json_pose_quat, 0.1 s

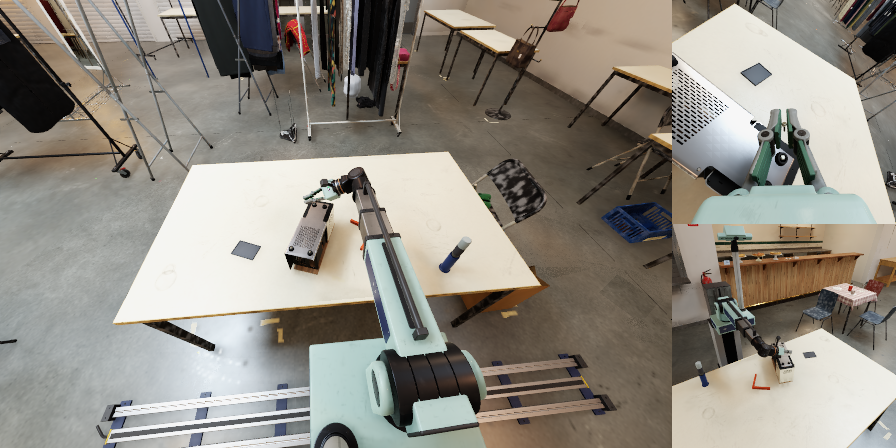R 701 223 994, 3 90 -43, 87 19 46, 6. Base. Camera 30 163 1658, 62 -5 -78, -9 -100 0
{"arm": {"position": [0.701, 0.223, 0.994], "rotation": [0.254, -0.433, -0.728, -0.467], "gripper": 0.006}, "base": [0.000, 0.000, 0.000]}

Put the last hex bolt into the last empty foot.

{"arm": {"position": [0.709, 0.181, 1.007], "rotation": [0.326, -0.513, -0.619, -0.497]}}
